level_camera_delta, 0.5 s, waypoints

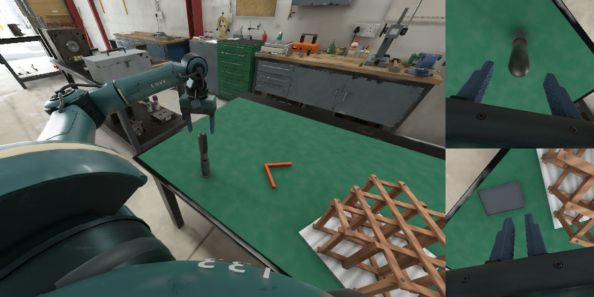R 515 316 -16, 0 100 0, -37 0 93, 16. L -78 334 495, 1 100 0, -99 0 14, 70. Base. Head 38 41. Camera 584, 0 65 76, 100 0 0

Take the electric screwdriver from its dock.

L501581499500500501486 B500500500
